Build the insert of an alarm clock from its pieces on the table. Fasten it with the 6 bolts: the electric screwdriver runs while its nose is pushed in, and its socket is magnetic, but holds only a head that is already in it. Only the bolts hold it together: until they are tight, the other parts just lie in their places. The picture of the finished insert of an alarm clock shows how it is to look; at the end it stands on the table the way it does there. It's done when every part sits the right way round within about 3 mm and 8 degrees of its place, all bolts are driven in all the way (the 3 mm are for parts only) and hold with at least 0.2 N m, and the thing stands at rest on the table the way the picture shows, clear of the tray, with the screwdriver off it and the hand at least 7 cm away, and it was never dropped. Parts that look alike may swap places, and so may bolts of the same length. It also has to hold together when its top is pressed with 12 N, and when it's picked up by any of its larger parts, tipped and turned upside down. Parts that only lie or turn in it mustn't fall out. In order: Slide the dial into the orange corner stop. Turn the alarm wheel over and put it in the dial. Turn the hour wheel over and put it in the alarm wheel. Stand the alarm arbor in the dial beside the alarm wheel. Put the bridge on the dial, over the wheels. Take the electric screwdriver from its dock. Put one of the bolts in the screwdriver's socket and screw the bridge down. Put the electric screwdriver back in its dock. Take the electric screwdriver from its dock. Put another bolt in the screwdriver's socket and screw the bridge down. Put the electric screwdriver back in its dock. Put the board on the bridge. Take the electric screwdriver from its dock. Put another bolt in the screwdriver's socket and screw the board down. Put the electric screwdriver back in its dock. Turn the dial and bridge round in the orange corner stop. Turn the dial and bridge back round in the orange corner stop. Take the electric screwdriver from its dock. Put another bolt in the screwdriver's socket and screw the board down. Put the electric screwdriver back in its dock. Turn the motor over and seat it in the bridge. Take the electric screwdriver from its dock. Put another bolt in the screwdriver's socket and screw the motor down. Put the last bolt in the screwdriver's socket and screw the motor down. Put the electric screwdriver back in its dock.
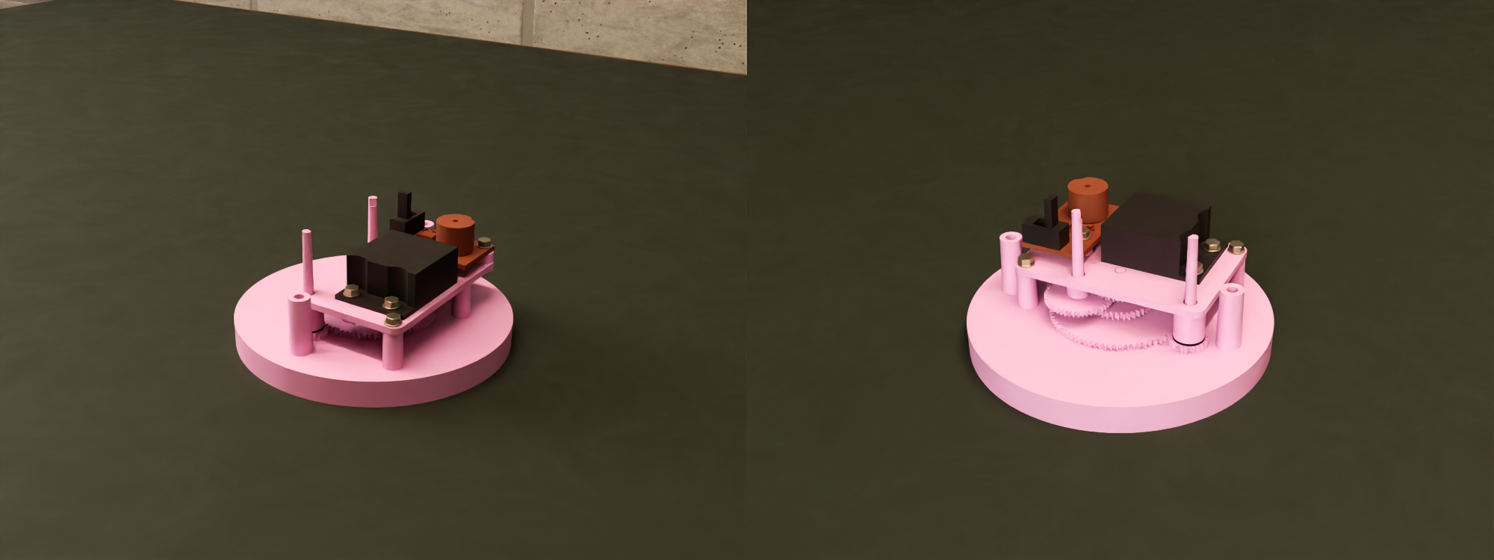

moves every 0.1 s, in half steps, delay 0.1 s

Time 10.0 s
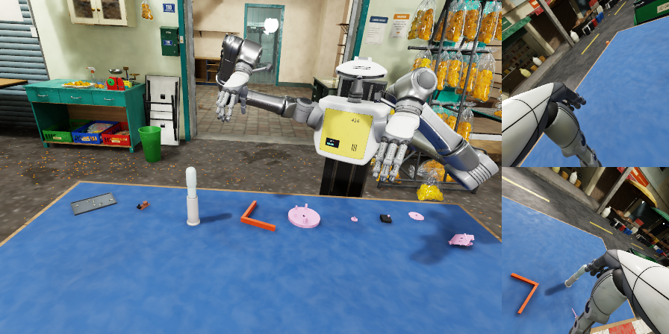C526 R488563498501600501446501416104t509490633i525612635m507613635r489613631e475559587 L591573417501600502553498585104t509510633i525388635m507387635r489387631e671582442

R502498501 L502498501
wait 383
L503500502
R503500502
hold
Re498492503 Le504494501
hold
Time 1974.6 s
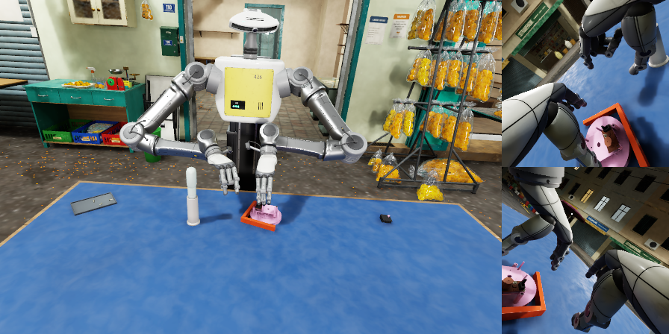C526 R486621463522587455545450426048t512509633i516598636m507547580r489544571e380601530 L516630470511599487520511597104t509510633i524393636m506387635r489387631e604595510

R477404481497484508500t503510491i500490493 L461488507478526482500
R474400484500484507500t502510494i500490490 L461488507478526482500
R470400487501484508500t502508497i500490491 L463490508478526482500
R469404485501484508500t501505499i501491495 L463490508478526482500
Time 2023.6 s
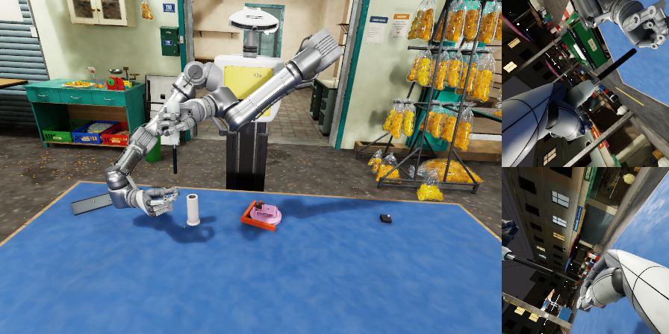C526 R447612434595475518520505402000t519547622i520556623m507549567r489547560e385608536 L447555418490505401598486490000t519449632i517434634m507459578r491464572e554506483

Rt500505498
Rt500505498
Rt500505498
Rt500505498
Rt500505498
Rt500505498
Rt500505498
Rt500505498
Rt500505498
Rt500505498
Rt500505498
Rt500505498
Rt500505498
Rt500505498
Rt500505498
Rt500505498
Rt500505498
Rt500505498
Rt500505498
Rt500505498
Rt500505498
Rt500505498
Rt500505498
Rt500505498
Rt500505498
Rt500505498
Rt500505498
Rt500505498
Rt500505498
Rt500505498
Rt500505498
Rt500505498
Rt500505498
Rt500505498
Rt500505498
Rt500505498
Rt500505498
Rt500505498
Rt500505498
Rt500505498
Rt500505498
Rt500505498
Rt500505498
Rt500505498
Rt500505498
Rt500505498
Rt500505498
Rt500505498
Rt500505498
Rt500505498
Rt500505498
Rt500505498
Rt500505498
Rt500505498
Rt500505498
Rt500505498
Rt500505498
Rt500505498
Rt500505498
Rt500505498
Rt500505498
Rt500505498
Rt500505498
Rt500505498
Rt500505498
Rt500505498
Rt500505498
Rt500505498
Rt500505498
Rt500505498
Rt500505498
Rt500505498
Rt500505498
Rt500505498
Rt500505498
Rt500505498
Rt500505498
Rt500505498
Rt500505498
Rt500505498
Rt500505498
Rt500505498
Rt500505498
Rt500505498
Rt500505498
Rt500505498
Rt500505498
Rt500505498
Rt500505498
Rt500505498
Rt500505498
Rt500505498
Rt500505498
Rt500505498
Rt500505498
Rt500505498
Rt500505498
Rt500505498
Rt500505498
Rt500505498
Rt500505498
Rt500505498
Rt500505498
Rt500505498
Rt500505498
Rt500505498
Rt500505498
Rt500505498
Rt500505498
Rt500505498
Rt500505498
Rt500505498
Rt500505498
Rt500505498
Rt500505498
Rt500505498
Rt500505498
Rt500505498
Rt500505498
R502500504496498502500t500503499i500496498m500500502r500499502
R501502506494494505500t499498500i499501500m500499506r500497506
R499508504489490512500t499493500i499506500m499498511r500499507
R501514506485488519500t499492500i499507500r500498509
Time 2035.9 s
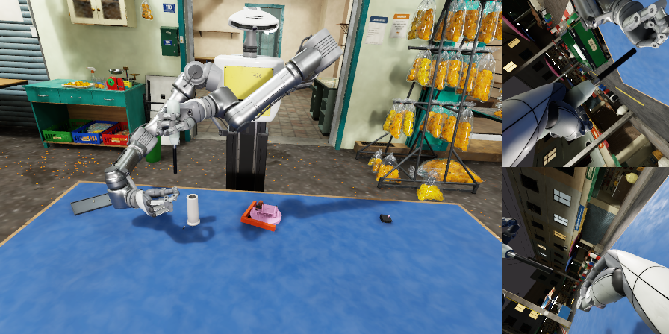C526 R447612435595477521522503402000t519546622i520556623m507548569r489546562e385608535 L447555418490505401598486490000t519449632i517434634m507459578r491464572e554506483

R503514507481484523500
R501516506480482525500m500500503
R501516506479482527500
R501516508479482527500
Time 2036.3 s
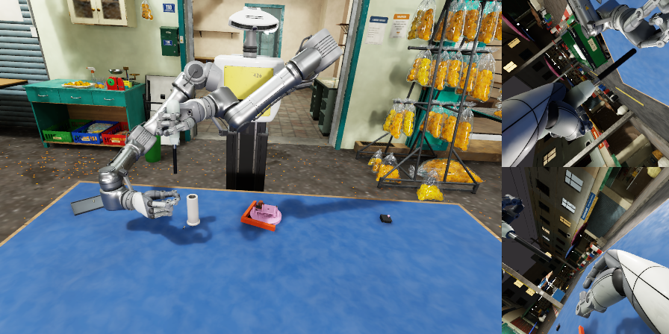C526 R447617436594495533533494406000t518539622i519563623m506547579r489544571e386604529 L447555418490505401598486490000t519449632i517434634m507459578r491464572e554506483

R501514508478482528500m500501501
R501514508478482528500
R503516510479480527500
R504518508479480527500
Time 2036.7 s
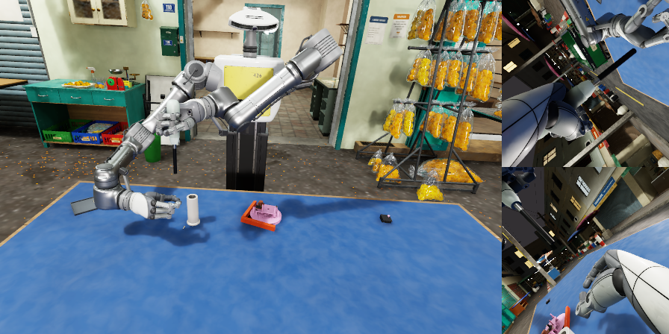C526 R447622437588520544547488412000t518539622i519564624m507547580r489544571e386599523 L447555418490505401598486490000t519449632i517434634m507459578r491464572e554506483

R505516506479482527500
R504516508479482527500i500499500
R506514509479482527500
R506516512479482527500
